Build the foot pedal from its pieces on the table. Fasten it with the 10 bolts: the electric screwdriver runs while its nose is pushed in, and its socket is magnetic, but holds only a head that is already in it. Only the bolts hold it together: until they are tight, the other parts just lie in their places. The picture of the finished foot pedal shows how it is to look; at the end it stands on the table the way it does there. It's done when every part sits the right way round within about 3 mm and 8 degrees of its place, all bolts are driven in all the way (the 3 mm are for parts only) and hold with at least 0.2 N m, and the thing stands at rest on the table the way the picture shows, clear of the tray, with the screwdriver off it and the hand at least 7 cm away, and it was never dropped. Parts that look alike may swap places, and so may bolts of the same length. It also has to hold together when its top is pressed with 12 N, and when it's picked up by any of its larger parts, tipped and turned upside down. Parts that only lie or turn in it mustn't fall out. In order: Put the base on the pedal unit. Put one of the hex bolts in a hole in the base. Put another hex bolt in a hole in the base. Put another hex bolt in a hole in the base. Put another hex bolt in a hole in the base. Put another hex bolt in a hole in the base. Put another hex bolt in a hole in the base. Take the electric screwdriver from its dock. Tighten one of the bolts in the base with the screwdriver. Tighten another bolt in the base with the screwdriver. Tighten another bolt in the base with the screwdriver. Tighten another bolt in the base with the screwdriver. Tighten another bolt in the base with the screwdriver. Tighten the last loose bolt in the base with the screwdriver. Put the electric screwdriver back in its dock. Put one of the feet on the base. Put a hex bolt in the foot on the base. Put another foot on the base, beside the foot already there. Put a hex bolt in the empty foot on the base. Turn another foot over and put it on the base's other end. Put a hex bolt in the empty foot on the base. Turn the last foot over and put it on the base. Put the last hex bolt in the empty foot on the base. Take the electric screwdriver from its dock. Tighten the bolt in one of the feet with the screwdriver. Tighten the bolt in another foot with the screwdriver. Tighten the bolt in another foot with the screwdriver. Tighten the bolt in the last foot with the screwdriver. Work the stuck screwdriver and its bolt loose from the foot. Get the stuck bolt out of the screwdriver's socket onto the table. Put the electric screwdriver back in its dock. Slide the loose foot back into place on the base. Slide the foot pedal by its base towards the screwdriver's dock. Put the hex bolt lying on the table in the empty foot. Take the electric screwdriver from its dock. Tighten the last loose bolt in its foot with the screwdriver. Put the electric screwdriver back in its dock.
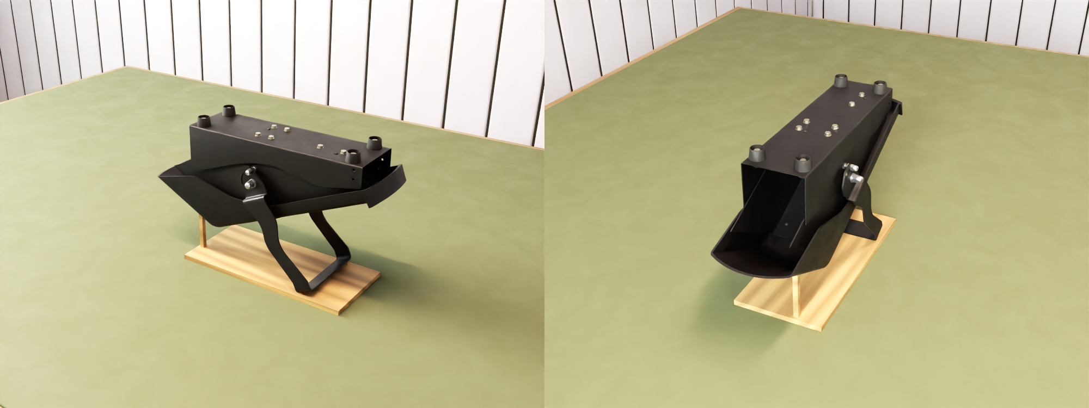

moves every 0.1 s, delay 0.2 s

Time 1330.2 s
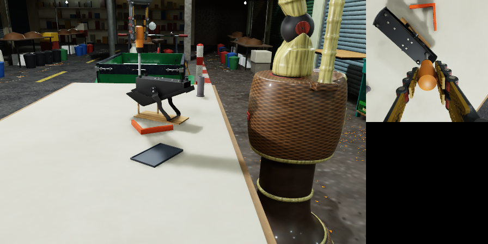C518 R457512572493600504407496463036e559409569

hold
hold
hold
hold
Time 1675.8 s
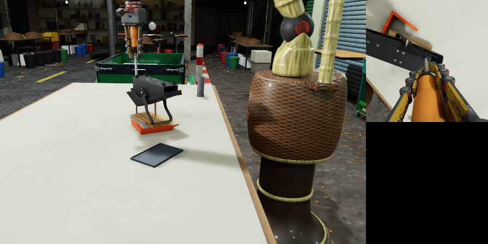C518 R452532570502600504411500546025e546419569

hold
hold
hold
hold
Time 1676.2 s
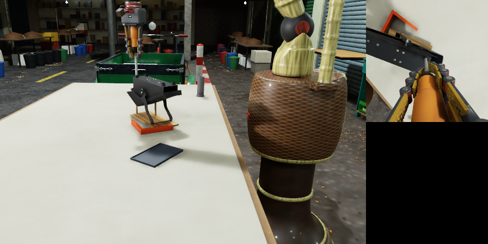C518 R452532570502600504411500546025e546419569

hold
hold
hold
hold
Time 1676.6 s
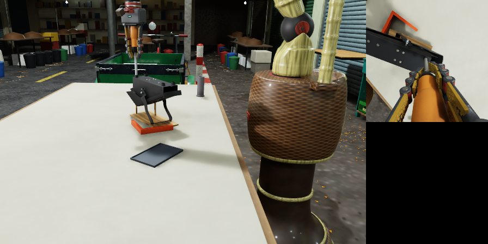C518 R452532570501600505411499546025e547418569

hold
hold
hold
hold
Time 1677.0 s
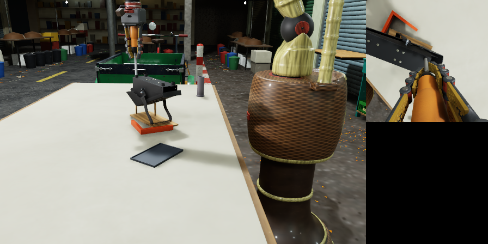C518 R452532570502600505411499546025e547418569

hold
hold
hold
hold
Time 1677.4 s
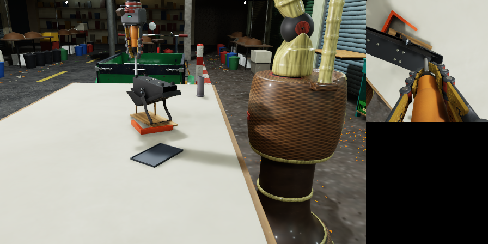C518 R452532570502600505411499546025e547418569

hold
hold
hold
hold
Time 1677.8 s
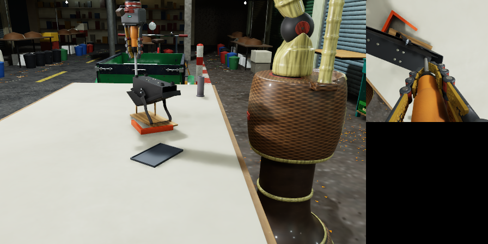C518 R452532570502600505411499546025e547418569

hold
hold
hold
hold
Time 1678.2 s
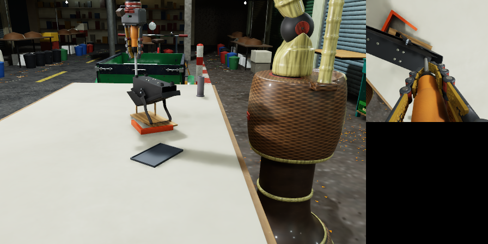C518 R452532570501600505411499546025e547418569

hold
hold
R500498502
R500498503
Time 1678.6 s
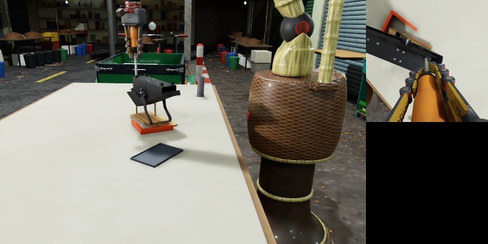C518 R452532570502600505411499546025e547418569

R500498503
hold
hold
hold
